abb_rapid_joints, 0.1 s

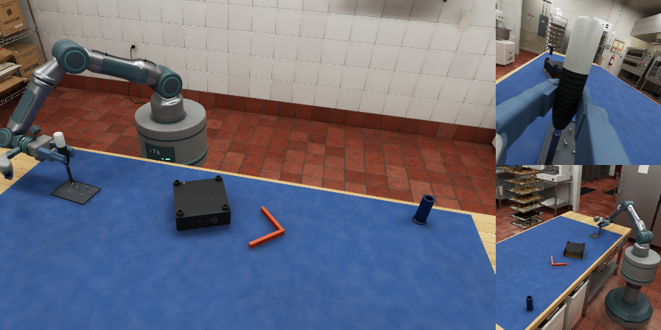R joints 38 57 82 67 106 37, 576 -146 139, 16 99 -5, 99 -16 -1, 26. Torso joints 56. Base. Camera 1429 695 884, -79 -17 -59, -23 97 3
MoveAbsJ [37.6,57.0,82.1,66.8,106.2,37.1], vmax, fine, tool0;
g_MoveTo 26.2;
Set_torso [56.0];
Set_base [0.0,0.0,0.0];

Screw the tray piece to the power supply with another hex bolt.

MoveAbsJ [37.4,57.0,82.0,67.0,106.2,37.3], vmax, fine, tool0;
g_MoveTo 0.0;
Set_base [0.0,-0.1,0.0];
